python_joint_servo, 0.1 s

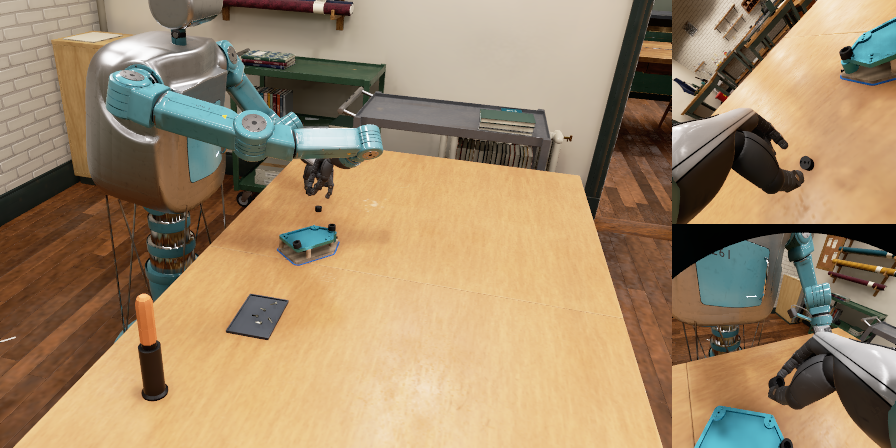R joints 82 -2 -66 32 104 -113 -77, 468 -44 166, -41 -19 -89, -56 82 8, 7, tips 15 32 125, 15 62 126, 6 45 62. L joints 26 34 -44 128 8 -90 53, 429 158 58, 0 0 -100, -100 0 0, 25, tips 15 -19 124, 15 -75 125, 6 -43 74. Torso joints 279. Base. Camera 869 -1420 783, -21 87 -45, 97 26 4
right.servo_j([1.439, -0.032, -1.152, 0.554, 1.819, -1.964, -1.348])
right.gripper.move(0.007)
right.move_thumb(0.015, 0.032, 0.125)
right.move_index(0.015, 0.062, 0.126)
right.move_middle(0.006, 0.045, 0.062)
left.servo_j([0.455, 0.599, -0.775, 2.228, 0.147, -1.564, 0.927])
left.gripper.move(0.025)
left.move_thumb(0.015, -0.019, 0.124)
left.move_index(0.015, -0.075, 0.125)
left.move_middle(0.006, -0.043, 0.074)
torso.move(0.279)
base.move(0.000, 0.000, 0.000)

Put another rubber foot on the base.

right.servo_j([1.478, -0.086, -1.272, 0.460, 1.875, -1.983, -1.558])
right.gripper.move(0.000)
right.move_thumb(0.016, 0.043, 0.122)
right.move_index(0.017, 0.050, 0.123)
left.servo_j([0.457, 0.599, -0.774, 2.231, 0.149, -1.568, 0.926])
left.move_index(0.015, -0.074, 0.125)
left.move_middle(0.006, -0.044, 0.074)
torso.move(0.278)
